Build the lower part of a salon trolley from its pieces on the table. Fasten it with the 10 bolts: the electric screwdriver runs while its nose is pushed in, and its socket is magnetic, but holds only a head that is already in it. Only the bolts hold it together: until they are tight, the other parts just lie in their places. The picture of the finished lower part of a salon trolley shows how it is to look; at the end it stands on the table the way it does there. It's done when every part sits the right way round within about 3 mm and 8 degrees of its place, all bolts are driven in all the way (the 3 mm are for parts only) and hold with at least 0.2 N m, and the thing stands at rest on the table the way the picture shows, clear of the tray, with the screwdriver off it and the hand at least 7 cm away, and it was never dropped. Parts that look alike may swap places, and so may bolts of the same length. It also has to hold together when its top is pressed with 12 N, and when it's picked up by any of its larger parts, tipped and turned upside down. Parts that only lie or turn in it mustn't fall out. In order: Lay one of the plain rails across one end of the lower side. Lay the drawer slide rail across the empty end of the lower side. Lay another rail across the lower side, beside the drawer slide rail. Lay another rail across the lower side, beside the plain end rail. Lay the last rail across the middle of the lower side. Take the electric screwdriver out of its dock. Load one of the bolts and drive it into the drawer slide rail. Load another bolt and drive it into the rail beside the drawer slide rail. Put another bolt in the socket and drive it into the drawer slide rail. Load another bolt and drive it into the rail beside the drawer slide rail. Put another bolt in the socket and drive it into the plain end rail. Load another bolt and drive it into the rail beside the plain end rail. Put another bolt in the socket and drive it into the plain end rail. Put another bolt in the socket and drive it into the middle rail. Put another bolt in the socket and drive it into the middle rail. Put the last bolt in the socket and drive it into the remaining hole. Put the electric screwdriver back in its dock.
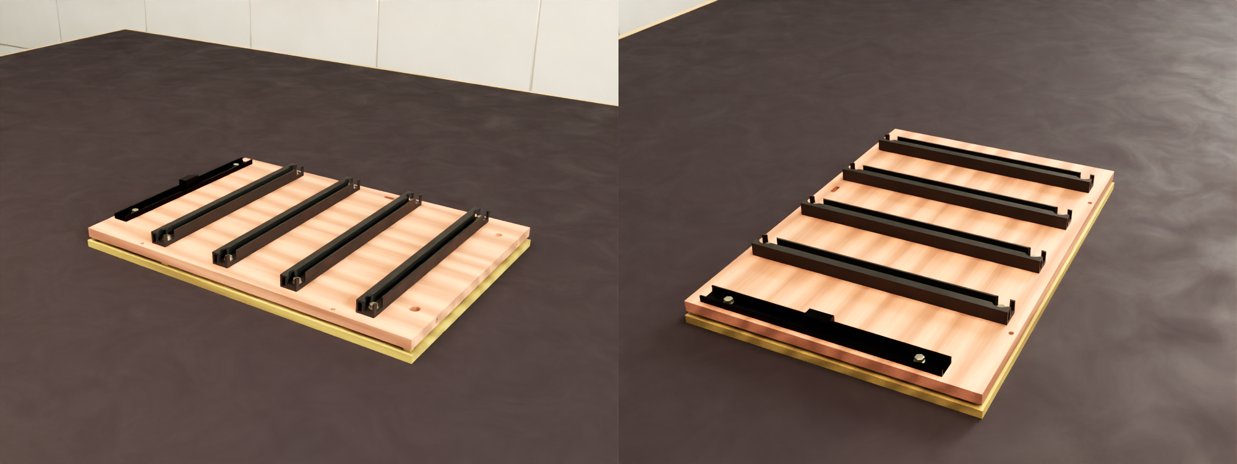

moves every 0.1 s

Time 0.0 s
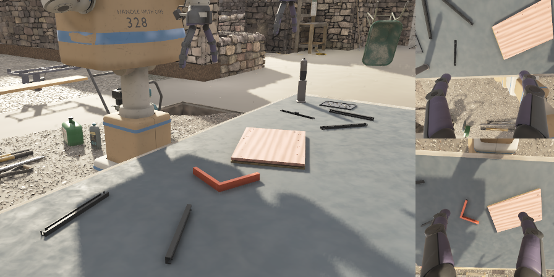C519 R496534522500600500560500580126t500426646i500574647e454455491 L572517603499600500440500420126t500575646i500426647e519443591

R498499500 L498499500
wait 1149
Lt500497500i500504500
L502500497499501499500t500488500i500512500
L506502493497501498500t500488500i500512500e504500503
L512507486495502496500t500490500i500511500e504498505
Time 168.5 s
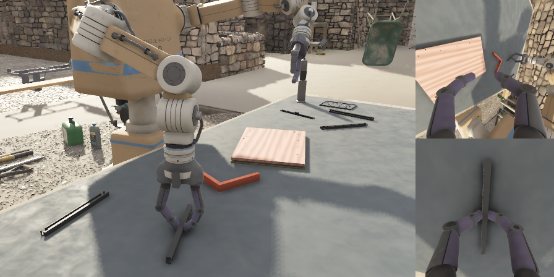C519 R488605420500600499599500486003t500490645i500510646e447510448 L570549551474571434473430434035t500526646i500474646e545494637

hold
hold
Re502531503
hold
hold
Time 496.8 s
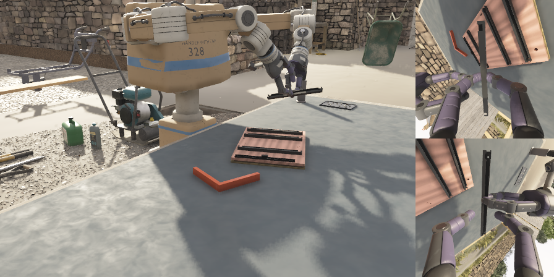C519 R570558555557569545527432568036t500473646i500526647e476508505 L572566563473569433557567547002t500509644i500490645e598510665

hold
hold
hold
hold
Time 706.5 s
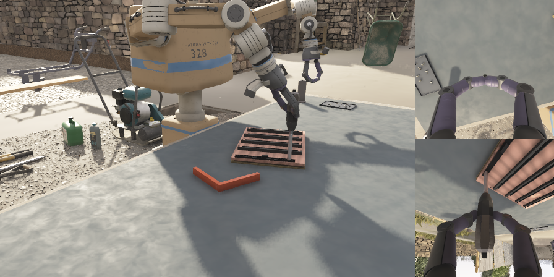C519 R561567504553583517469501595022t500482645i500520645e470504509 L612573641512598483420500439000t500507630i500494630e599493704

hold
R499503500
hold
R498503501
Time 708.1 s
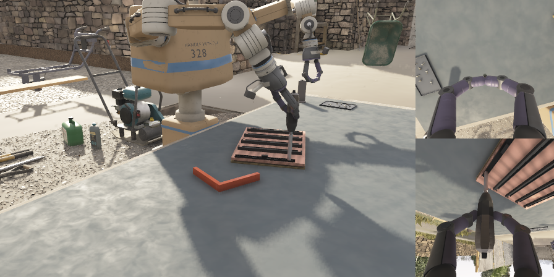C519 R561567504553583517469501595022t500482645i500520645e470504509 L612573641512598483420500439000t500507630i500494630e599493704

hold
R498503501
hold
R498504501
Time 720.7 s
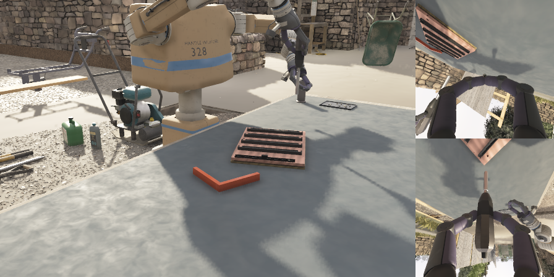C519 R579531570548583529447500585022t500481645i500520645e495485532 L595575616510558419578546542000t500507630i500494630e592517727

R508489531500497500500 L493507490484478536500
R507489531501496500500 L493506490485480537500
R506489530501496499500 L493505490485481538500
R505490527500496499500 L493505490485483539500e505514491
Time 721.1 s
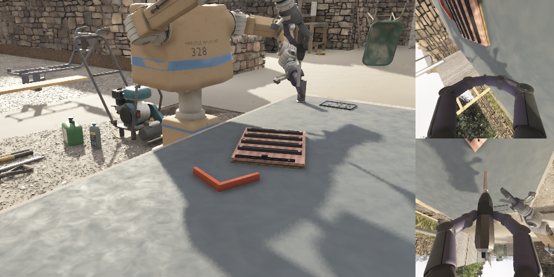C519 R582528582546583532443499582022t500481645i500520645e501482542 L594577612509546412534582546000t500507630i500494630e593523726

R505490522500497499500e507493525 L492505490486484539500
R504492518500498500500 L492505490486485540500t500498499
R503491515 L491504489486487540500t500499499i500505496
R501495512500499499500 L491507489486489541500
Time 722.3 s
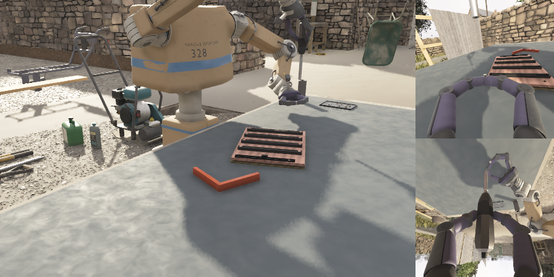C519 R586524594545583534439500579022t500481645i500520645e504479553 L586584598504502400400505496000t500507629i500495630e593548710

L498496486
L498496491
hold
hold
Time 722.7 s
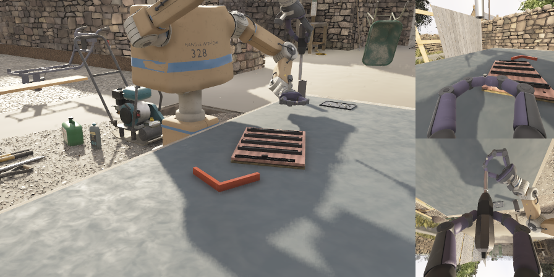C519 R586524594545583534439500579022t500481645i500520645e504479553 L586583594504500400400500496000t500507629i500495630e593550707

L499499500
hold
hold
Li500504497
hold
hold
hold
hold
hold
hold
hold
hold
hold
hold
Lt500498499
hold
hold
Li500504498
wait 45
Li500503498
hold
hold
hold
hold
hold
hold
hold
hold
hold
Lt500497498
hold
R497502500500498500500 L499498500500502500500
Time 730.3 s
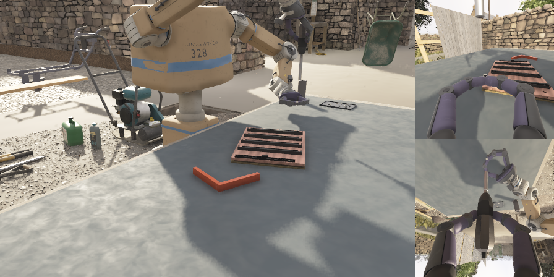C519 R586524594545583534439500579022t500481645i500520645e504479553 L586584594504500400400500496000t500507629i500495630e593550707

R497510500500493500500 L499498500500507500500
R498520500500487500500 L500499499500510500500
R497529500501482501500 L500499499500511500500
R496532500500484501500 L499499499500512500500
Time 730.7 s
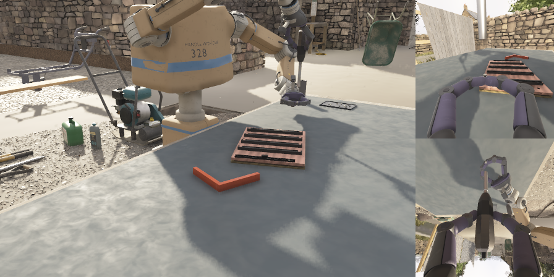C519 R585533595537583542426499567022t500481645i500520645e506484551 L586584593491500400400500509000t500507629i500495630e594547706

R497526500500491500500 L499499499500512500500i500503499
R497517500 L499498500500509500500
R497507500 L499498500e504495494
Ri500456473
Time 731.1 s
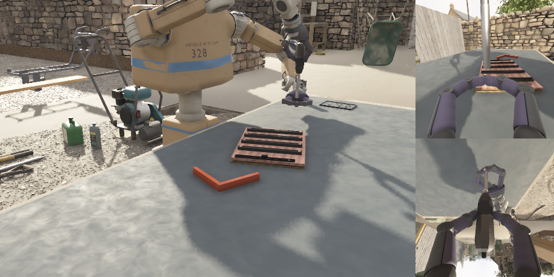C519 R585542595534583545421499561022t500481645i500520645e507489549 L586584593479500402402499521000t500507629i500495630e596545705

L499498500500501499500
L499499500
hold
hold
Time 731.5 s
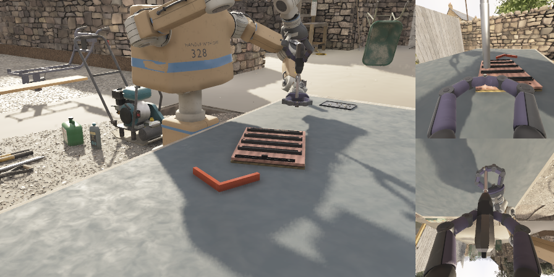C519 R585541595534583544421499561022t500481645i500520645e507489549 L586584593478500402402500522000t500507629i500495630e596545704

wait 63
L497496501
L496494503
L497493503
L498493501500500500500
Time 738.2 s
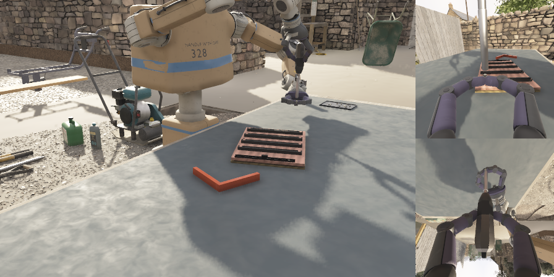C519 R585541595534583544421499561022t500481645i500520645e507489549 L585582594478500402402500522000t500507629i500495630e596544705

L499493499
L499494499
L499496500i500502500
L499497500
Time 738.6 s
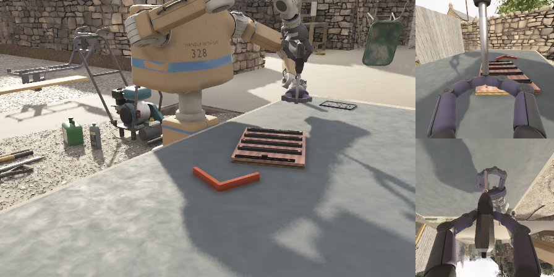C519 R585541595534583544421499561022t500481645i500520645e507489549 L585581594479500402402500521000t500507629i500495630e597543706

hold
Rt500532482 Lt500497497i500502499
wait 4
Rt500532483
hold
hold
hold
Li500502500
hold
hold
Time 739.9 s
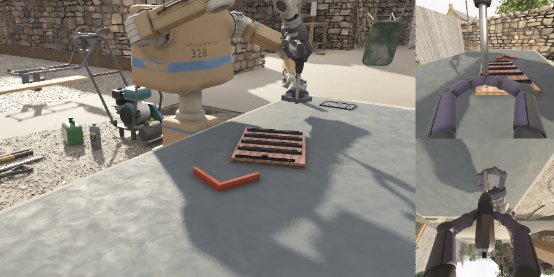C519 R585541595534583544421499561022t500481645i500520645e507489549 L585580594478500402402500522000t500507629i500495630e597543706

hold
hold
hold
hold
hold
hold
hold
hold
hold
hold
hold
hold
hold
hold
hold
hold
hold
hold
hold
hold
hold
hold
hold
hold
hold
hold
L498498500
hold
L498499501
hold
hold
hold
hold
hold
Lt500496497
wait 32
L498498500
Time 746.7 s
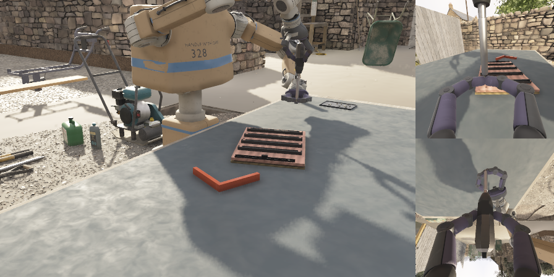C519 R585541595534583544421499561022t500481645i500520645e507489549 L585581594478500402402500522000t500507629i500495630e597543706

L498495500
L498493500
hold
L499495500
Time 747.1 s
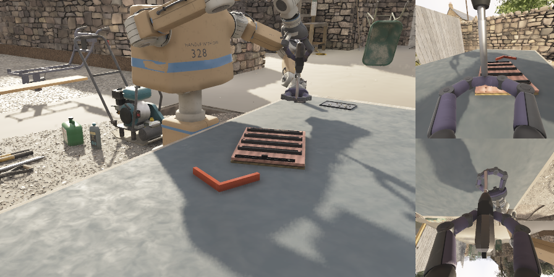C519 R585541595534583545421499561022t500481645i500520645e507489549 L585580594479501402402500521000t500507629i500495630e597542707

hold
hold
hold
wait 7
L499500500
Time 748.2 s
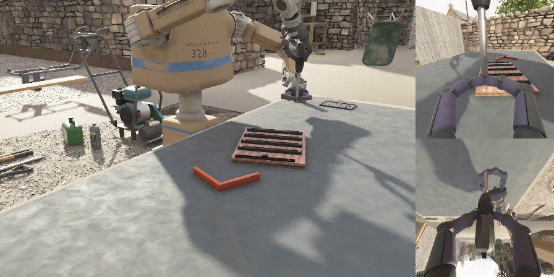C519 R585541595534583545421499561022t500481645i500520645e507488549 L585579594478500402402500522000t500507629i500495630e597542707

L499503500
L498507500
L498509500
L498508500
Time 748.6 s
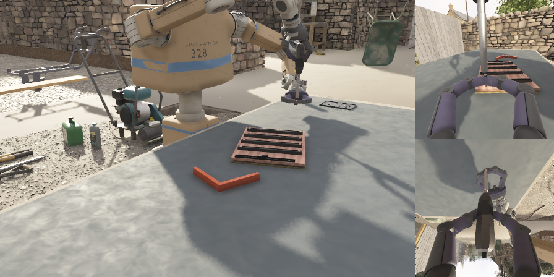C519 R585541595534583544421499561022t500481645i500520645e507489549 L585582594478500402402500522000t500507629i500495630e596544706

L499505499
L499502499
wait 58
Ri500455472
hold
hold
hold
hold
hold
hold
hold
hold
hold
hold
hold
hold
hold
hold
hold
hold
hold
hold
hold
hold
hold
hold
hold
hold
hold
hold
hold
hold
hold
hold
hold
L499497501
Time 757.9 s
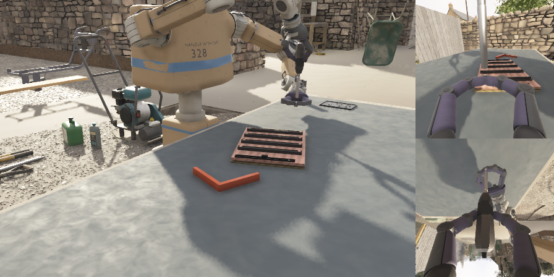C519 R585541595534583544421499561022t500481645i500520645e507489549 L585584594478500402402500522000t500507629i500495630e596545705

L499495501
L499494501
L499493501
L499492500
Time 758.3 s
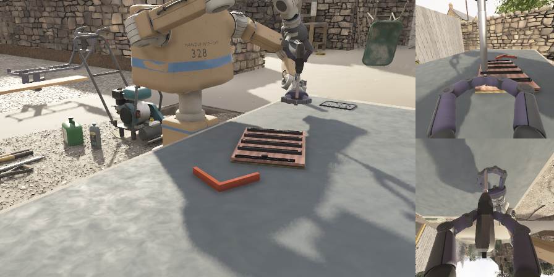C519 R585541595534583544421499561022t500481645i500520645e507489549 L585582594479500402402500521000t500507629i500495630e596544706

L499493500
L499495500
L499497500
hold
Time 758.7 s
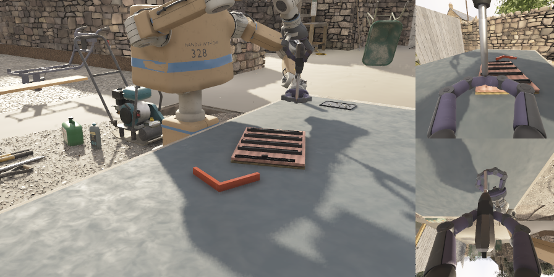C519 R585541595534583544421499561022t500481645i500520645e507489549 L585580594479500402402500521000t500507629i500495630e596543707

L498498499
hold
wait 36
L499498500
L499495500
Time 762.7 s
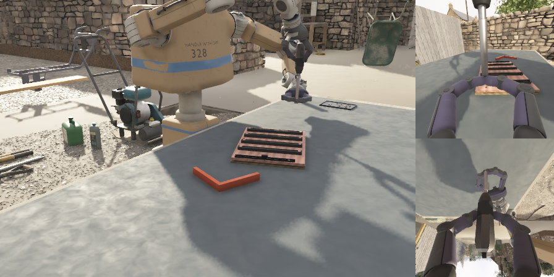C519 R585541595534583544421499561022t500481645i500520645e507489549 L585580594478500402402500522000t500507629i500495630e596543706

L498493500
L498495500
hold
L499497499i500503499
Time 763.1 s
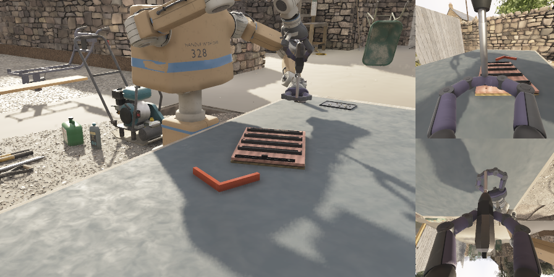C519 R585541595534583544421499561022t500481645i500520645e507489549 L585579594478500402402500522000t500507629i500495630e597542707

Li500504499
Lt500495496i500504498
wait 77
L499498500t500496497i500504499
Lt500498499i500502500
Lt500501500i500499500
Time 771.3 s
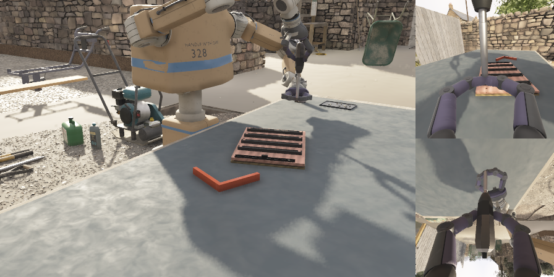C519 R585541595534583544421499561022t500481645i500520645e507489549 L585579594478500402402500522000t500507630i500495630e597542707

L498498501t500503500i500497500
Lt500505500i500495500
L499499501t500508500i500492500
L499501502t500507500
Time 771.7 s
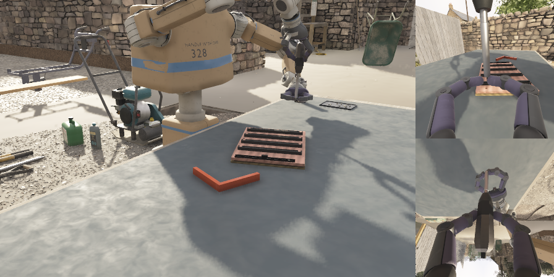C519 R585541595534583544421499561022t500481645i500520645e507489549 L585579594478500402402500522008t500514630i500489630e596542707

L499502506t500506500
L501504511t500501500
R497495497 L501503510t500498500
R496493493500501499500
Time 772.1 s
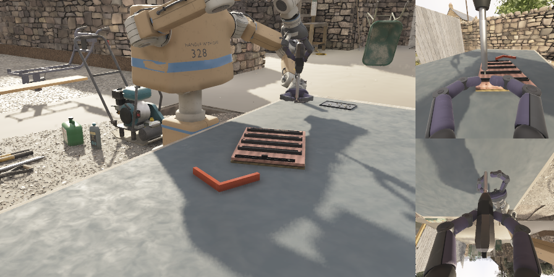C519 R585541594534583544421499562022t500481645i500520645e507489549 L586581598479500402402500521013t500516630i500486630e596542709

R495495482500503499500
R493498470500506500500
R491501460500508500500
R490502453500510500500
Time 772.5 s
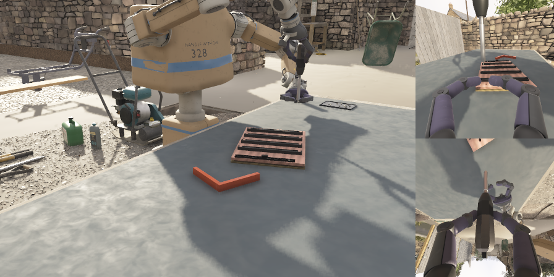C519 R583541581538583541427500569022t500481645i500520645e503489541 L586581598478500402402500522012t500515630i500486630e596542709

R489504449500512500500
R489505449500512500500
R489505448500512500500
R489504449500511500500
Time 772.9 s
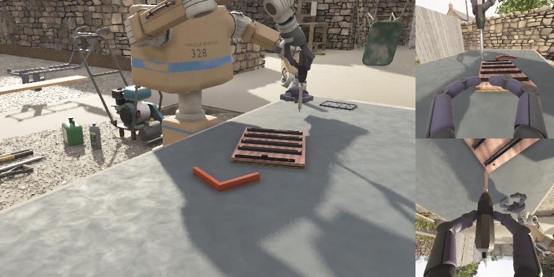C519 R579544559545583534440500580022t500481645i500520645e494492528 L586581598478500402402500522012t500515630i500486630e596542709

R489504451500511500500
R488505452500511500500
R487507452500512500500
R487507451500512500500
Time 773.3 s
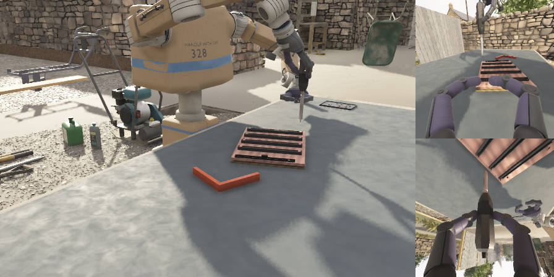C519 R576546540549583527452499588022t500481645i500520645e486495520 L586581598478500402402500522012t500515630i500486630e596542709

R488510451499512500500
R490513455499511500500
R492519463500509500500
R494523473500506500500
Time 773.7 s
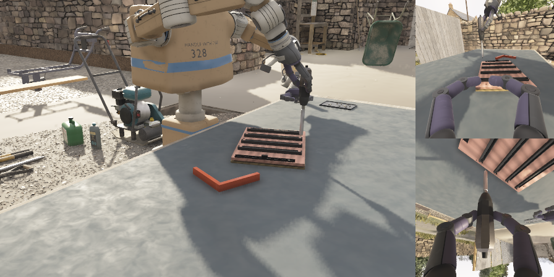C519 R572554520553583519468499595022t500481645i500520645e481499515 L586581598478500402402500522012t500515630i500486630e596542709

R496521486500504500500
R497516495
R498508501
R498503502
